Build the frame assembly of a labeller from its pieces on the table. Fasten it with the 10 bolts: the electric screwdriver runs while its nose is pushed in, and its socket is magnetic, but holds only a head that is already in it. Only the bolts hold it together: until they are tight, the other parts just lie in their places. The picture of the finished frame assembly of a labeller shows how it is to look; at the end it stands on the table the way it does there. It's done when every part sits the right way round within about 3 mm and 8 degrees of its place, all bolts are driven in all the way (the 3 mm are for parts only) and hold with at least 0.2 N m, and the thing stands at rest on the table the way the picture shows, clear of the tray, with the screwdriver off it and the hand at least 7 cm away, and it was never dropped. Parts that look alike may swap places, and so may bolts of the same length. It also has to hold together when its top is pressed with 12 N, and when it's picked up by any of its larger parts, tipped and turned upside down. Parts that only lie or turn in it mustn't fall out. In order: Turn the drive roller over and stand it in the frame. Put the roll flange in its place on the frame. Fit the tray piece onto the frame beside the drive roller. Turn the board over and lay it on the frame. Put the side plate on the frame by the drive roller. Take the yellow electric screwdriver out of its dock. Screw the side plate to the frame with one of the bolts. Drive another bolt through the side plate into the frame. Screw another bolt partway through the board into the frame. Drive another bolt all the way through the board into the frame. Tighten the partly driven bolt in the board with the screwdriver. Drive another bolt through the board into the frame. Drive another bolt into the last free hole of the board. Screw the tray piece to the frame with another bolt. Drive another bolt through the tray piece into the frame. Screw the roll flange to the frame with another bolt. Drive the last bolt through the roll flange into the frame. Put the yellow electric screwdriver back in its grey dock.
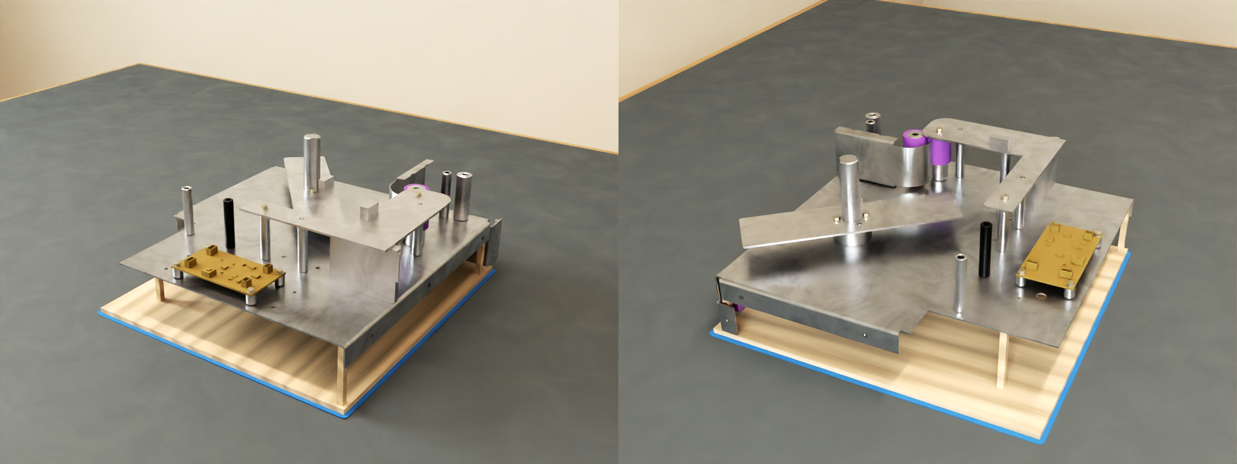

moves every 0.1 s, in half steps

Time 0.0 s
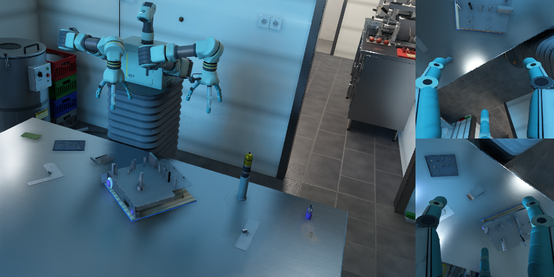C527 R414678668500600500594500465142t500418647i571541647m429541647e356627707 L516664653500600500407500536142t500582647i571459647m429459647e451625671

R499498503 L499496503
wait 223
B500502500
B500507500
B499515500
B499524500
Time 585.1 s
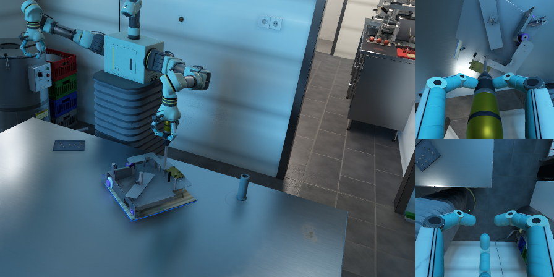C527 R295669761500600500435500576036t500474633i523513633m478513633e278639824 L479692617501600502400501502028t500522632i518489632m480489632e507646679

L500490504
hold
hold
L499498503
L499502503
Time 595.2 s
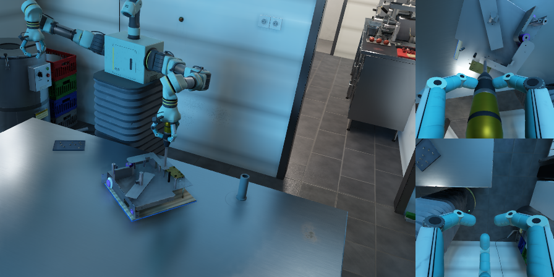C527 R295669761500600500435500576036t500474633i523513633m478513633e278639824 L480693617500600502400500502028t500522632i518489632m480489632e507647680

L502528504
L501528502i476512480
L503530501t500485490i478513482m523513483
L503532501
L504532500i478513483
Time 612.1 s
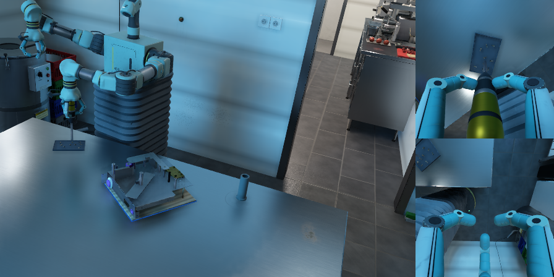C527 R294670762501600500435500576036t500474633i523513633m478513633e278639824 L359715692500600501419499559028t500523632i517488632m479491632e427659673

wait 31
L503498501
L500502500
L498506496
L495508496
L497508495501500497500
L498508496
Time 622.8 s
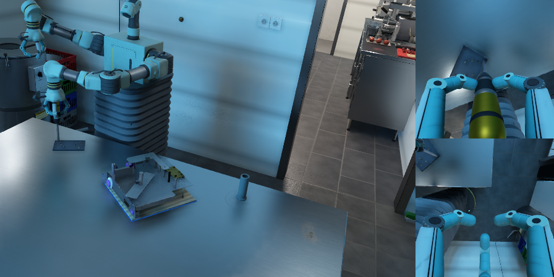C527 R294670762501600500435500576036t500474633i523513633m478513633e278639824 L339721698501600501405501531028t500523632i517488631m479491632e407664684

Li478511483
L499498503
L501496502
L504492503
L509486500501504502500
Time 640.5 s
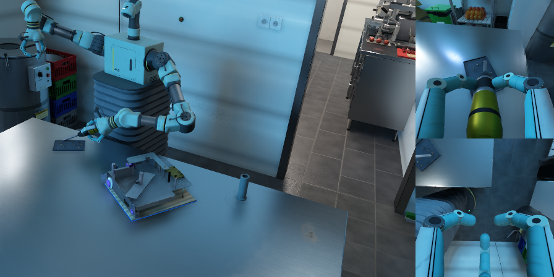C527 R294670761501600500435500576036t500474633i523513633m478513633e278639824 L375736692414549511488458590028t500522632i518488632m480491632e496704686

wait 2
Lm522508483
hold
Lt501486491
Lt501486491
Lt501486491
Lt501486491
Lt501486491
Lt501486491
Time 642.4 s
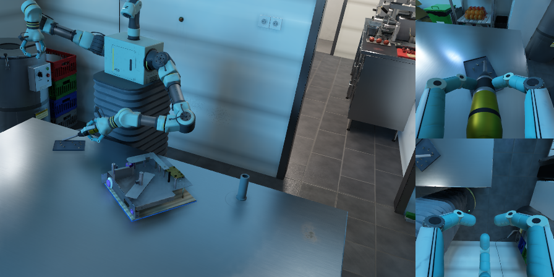C527 R294670761501600500435500576036t500474633i523513633m478513633e278639824 L375736692414550511487458590028t500522632i518488632m480491632e496704686

L495462496502500486500t501486491
L502438483505498475500
L519422467509494466500
L545420447516486462500
L567424433521480462500
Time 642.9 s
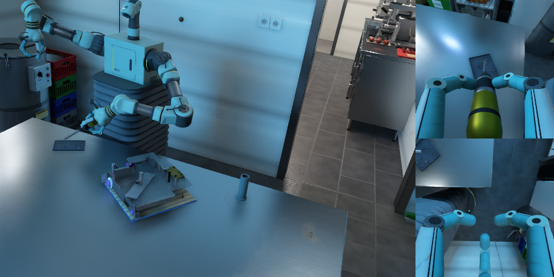C527 R294670761501600500435500576036t500474633i523513633m478513633e278639824 L379724685425566511474456586028t500522632i518488632m480491632e493693679

L582430423523474463500
L588432418523470463500
L589436415523468463500
L589436415521466462500
L587438416519466463500
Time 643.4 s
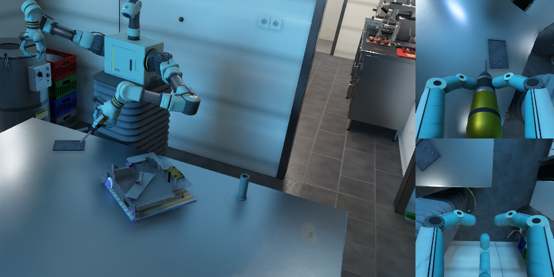C527 R295670761500600500435500576036t500474633i523513633m478513633e278639824 L397711668443582509445454569028t500522632i518488632m480491632e498676676

L588438418517464464500i476515480
L588438418517464464500
L587436416514462463500
L589436415512462462500t501486491i477514481
L588436418510460463500
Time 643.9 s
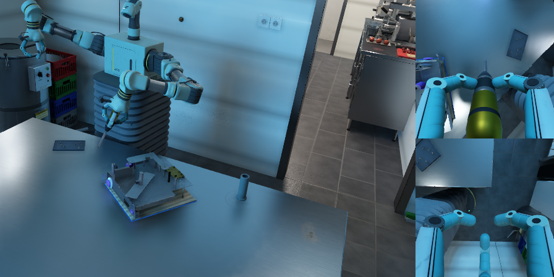C527 R295670761500600500435500576036t500474633i523513633m478513633e278639824 L414700652462592507421464549028t500522632i518488632m480491632e500662675

L588436418508460464500
L589438420506458463500
L588442418504458464500
L588452418501458463500t501486491
L584468420499460464500t501486491i476513481
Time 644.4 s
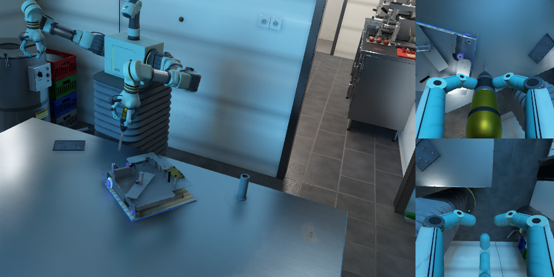C527 R295670761500600500435500576036t500474633i523513633m478513633e278639824 L433689634485599504403484521028t500522632i518489632m480491631e496648674

L577486428498464470500t501486491
L558498447497472477500t501486490
L537504467497482486500t501486490i476514480
L518504486
Lt501486491i476513481
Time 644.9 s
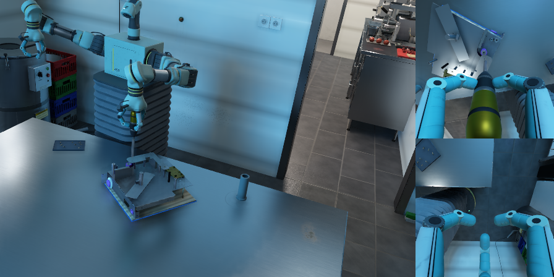C527 R295670761500600500435500576036t500474633i523513633m478513633e278639824 L444688624499600502400499502028t500522632i518489632m480491631e492643673

L503498501t501486491
L503496501499500498500t501486491
Lt501486491
L501496502t501486491
Lt501486491
Lt501486491i476513480
Lt501486491
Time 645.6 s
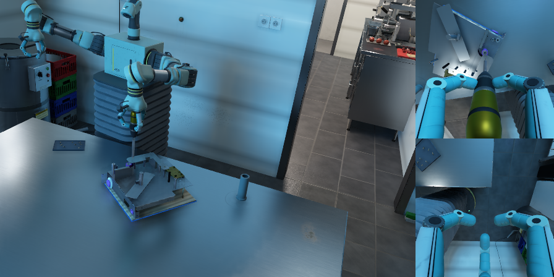C527 R295670761500600500435500576036t500474633i523513633m478513633e278639824 L444689623500600501400500502028t500522632i518488632m480491631e492643673

Lt501486491
Lt501486491
Lt501486491
Lt501486491
Lt501486491
Lt501486491
Lt501486491
Lt501486491
Lt501486491
Lt501486491
Lt501486491
Lt501486491
Lt501486491
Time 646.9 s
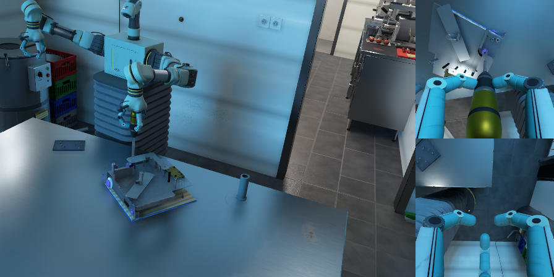C527 R295670761500600500435500576036t500474633i523513633m478513633e278639824 L444689623500600502400500502028t500522632i518488632m480491631e492643673

Lt501486491m521509484
Lt501486491
Li475513480
Lt501486491
hold
Lt501486491
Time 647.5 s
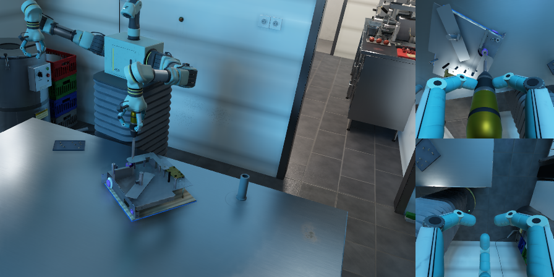C527 R295670761500600500435500576036t500474633i523513633m478513633e278639824 L444689623500600502400500502028t500522632i517488632m479491632e492643673

Lt501486491
Lt501486491
Lt501486491
Lt501486491
Lt501486491
Lt501486491
Lt501486491
Lt501486491
Lt501486491
Lt501486491
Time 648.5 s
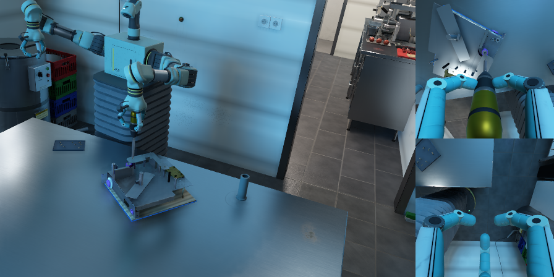C527 R295670761500600500435500576036t500474633i523513633m478513633e278639824 L444689623500600502400500502028t500522632i517488632m479491632e492643673

Lt501486491
Lt501486491
Lt501486491
Lt501486491
L499496503t501486491i476513481
L496500502t501486491
L496504502497500499500i476513480
L496506500t501486491
L496504502
hold
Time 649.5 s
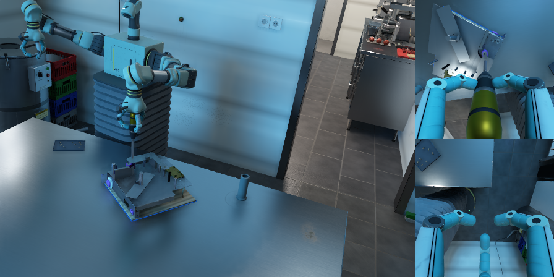C527 R295670761500600500435500576036t500474633i523513633m478513633e278639824 L444690623501600500400501502028t500522632i517488632m479491632e492644673

L499498503
hold
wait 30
L502498504
L502500504
L502504504
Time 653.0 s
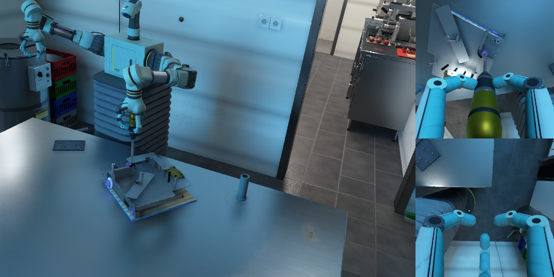C527 R295670761500600500435500576036t500474633i523513633m478513633e278639824 L444691623501600500400501502028t500522632i517488632m479491632e492644673

L501504502
L501504502t501486491
L501504502
L502504504
L502504504
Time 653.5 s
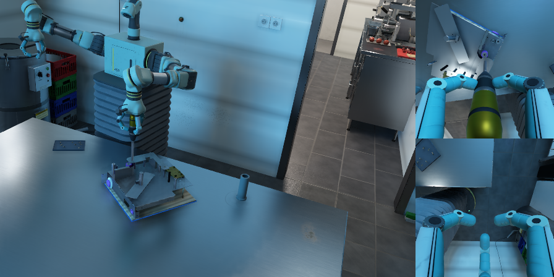C527 R295670761500600500435500576036t500474633i523513633m478513633e278639824 L444692623501600500400501502028t500522632i517488632m479491631e492645673

L502506504t501486491m522508484
L501496502t501486491i476513481
Lt501486491
Lt501486491
Lt501486491
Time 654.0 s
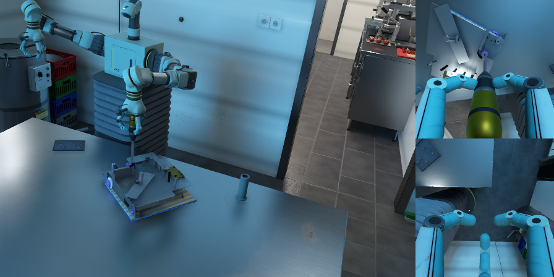C527 R295670761501600500435500576036t500474633i523513633m478513633e278639824 L444692623501600500400501502028t500522632i517488632m479491632e492645673

Lt501486491
Lt501486491
Lt501486491
Lt501486491
Lt501486491
Lt501486491
Lt501486491
Lt501486491
Lt501486491
Lt501486491
Lt501486491
Lt501486491
Lt501486491
Lt501486491
Lt501486491
Lt501486491
Lt501486491
Lt501486491
Lt501486491
Lt501486491
Lt501486491
Lt501486491
Lt501486491
Lt501486491
Lt501486491
Lt501486491
Lt501486491
Lt501486491
L501500502t501486491
L501508502t501486491
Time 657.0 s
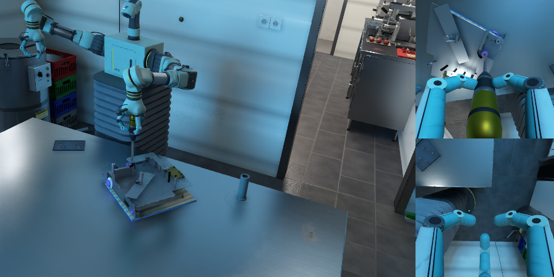C527 R295670761500600500435500576036t500474633i523513633m478513633e278639824 L444692623501600500400501502028t500522632i517488632m479491631e492645673

L502518504t501486491
L502528504t501486491
L501530502t501486491
L503532501t501486491i478512484
L504534500t500485490i479514483m524510484
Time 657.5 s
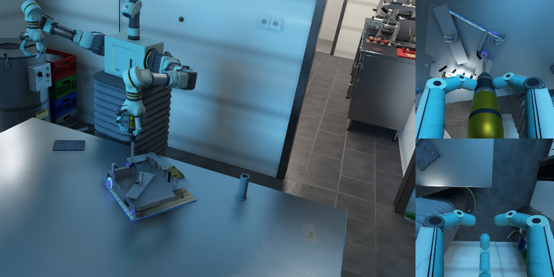C527 R294670762501600500435500576036t500474633i523513633m478513633e278639824 L443694623500600499400500502029t500522631i517488630m479491630e492647673

L506536499
hold
Li479514485m523510486
L506536499
hold
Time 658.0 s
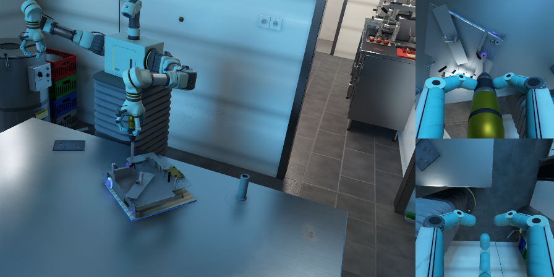C527 R294670762501600500435500576036t500474633i523513633m478513633e278639823 L443694623500600499400500502029t500523630i519488630m480491629e492647672

hold
hold
hold
hold
L509536500
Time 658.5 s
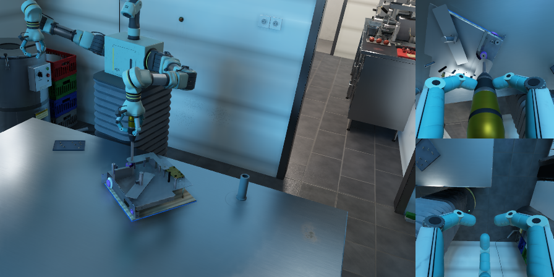C527 R294670762501600500435500576036t500474633i523513633m478513633e278639823 L443694623500600499400500502029t500523630i519488630m480491629e492647672

hold
hold
hold
hold
hold
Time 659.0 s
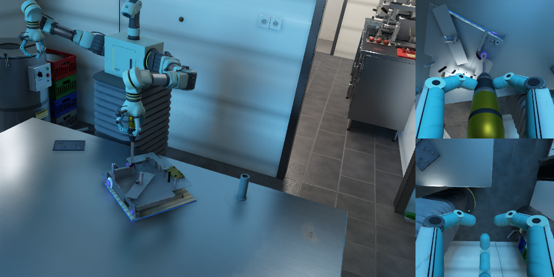C527 R294670762501600500435500576036t500474633i523513633m478513633e278639823 L443694623500600499400500502029t500523630i519488630m480491629e492647672

hold
L507536501
hold
hold
hold
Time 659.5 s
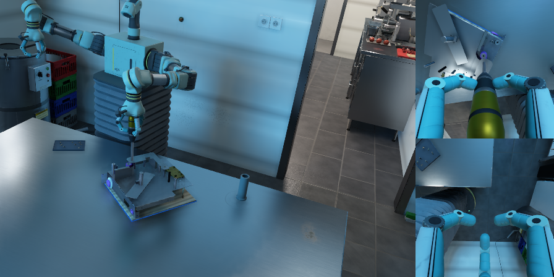C527 R294670762501600500435500576036t500474633i523513633m478513633e278639823 L443695623500600499400500502029t500523630i519488630m480491629e492647672

hold
hold
hold
L508536498
hold
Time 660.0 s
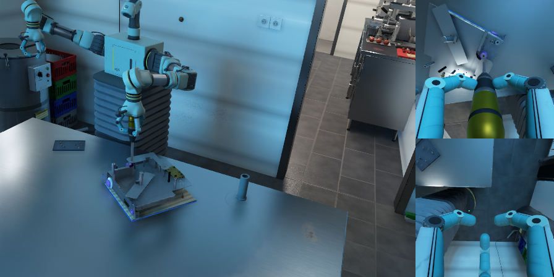C527 R294670762501600500435500576036t500474633i523513633m478513633e278639823 L443695623500600499400500502029t500523630i519488630m480491629e492647672

hold
L507536501
hold
hold
hold
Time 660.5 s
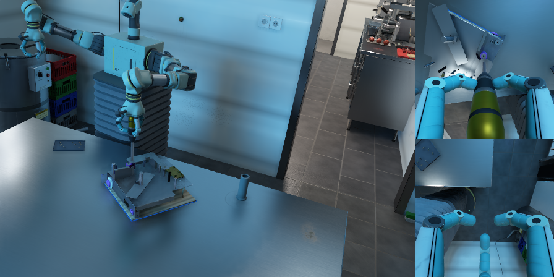C527 R294670762501600500435500576036t500474633i523513633m478513633e278639823 L443695623500600499400500502029t500523630i519488630m480491629e492647672

hold
hold
hold
hold
hold
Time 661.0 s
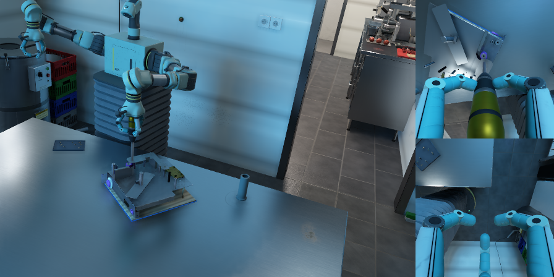C527 R294670762501600500435500576036t500474633i523513633m478513633e278639823 L443695623500600499400500502029t500523630i517487629m478492629e492647672

hold
Lt500485492
Le499480503
hold
hold
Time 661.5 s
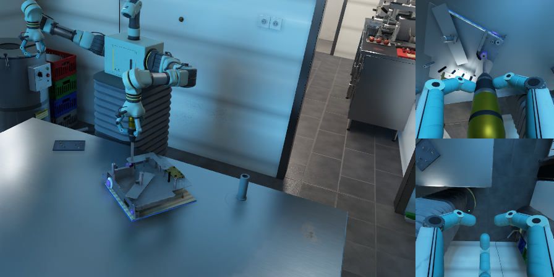C527 R294670762501600500435500576036t500474633i523513633m478513633e278639823 L443695623500600499400500502029t500523631i516484629m477495629e492644673

L507534501
hold
L507536501
hold
hold
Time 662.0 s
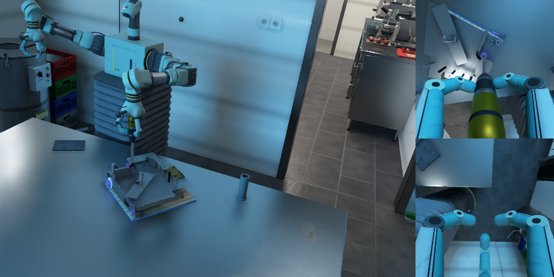C527 R294670762501600500435500576036t500474633i523513633m478513633e278639823 L443695623500600499400500502029t500523631i516484629m477495629e492643673

hold
hold
hold
hold
hold
hold
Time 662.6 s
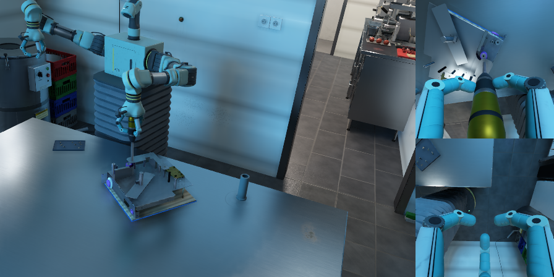C527 R294670762501600500435500576036t500474633i523513633m478513633e278639823 L443695623500600499400500502029t500523631i516484629m477495629e492643673

hold
hold
hold
hold
hold
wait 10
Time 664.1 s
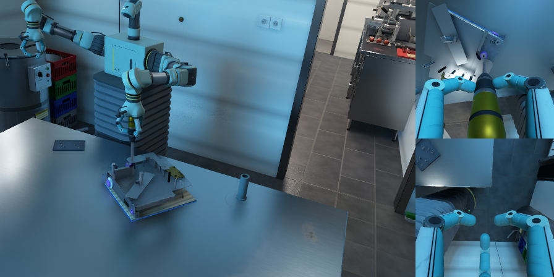C527 R294670762501600500435500576036t500474633i523513633m478513633e278639823 L443695623500600499400500502029t500523631i516484629m477495629e492643673

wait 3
L509538500t500489494i486512491m517506491
Lt500497498i495504498m506502498
Lt500501500i500500501m500500501
L507536501t500502500i501499501m499499501
L507534501t500504501i503499501m497498501
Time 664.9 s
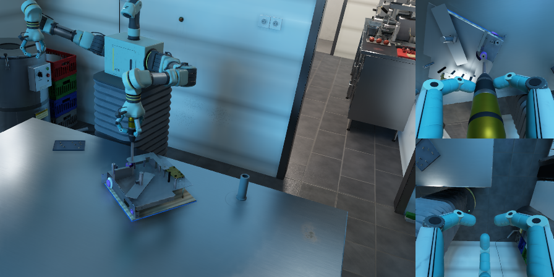C527 R294670762501600500435500576036t500474633i523513633m478513633e278639823 L443696623500600499400500502031t500524630i516484629m476495629e492643673

Li503499500
hold
Lt500502500i502500500m500499500
Lt500502501i504501502m500496502
L509534500i505502502m500494502
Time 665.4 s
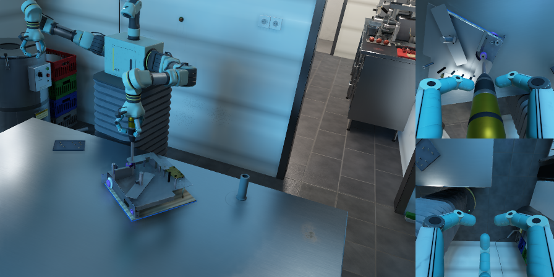C527 R294670762501600500435500576036t500474633i523513633m478513633e278639823 L443696623500600499400500502038t500528631i520483630m474492630e492643673

L509536500i505502502m500494502
Lt500500501i503501502m500496502
hold
L509536500502500499500i501500501m500499501
L508536498500500500500m500499500
L508538498
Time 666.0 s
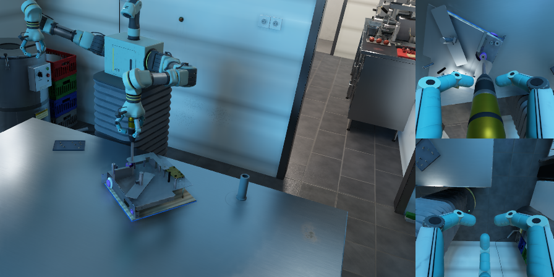C527 R294670762501600500435500576036t500474633i523513633m478513633e278639823 L442696623499600498400499502042t500529633i525485632m474486633e493644673

Lt500494500i496503500m505502500
hold
L509536500i496503500
Lt500497500i496502500m501500500
Li496502500
Lt500503500i496502500
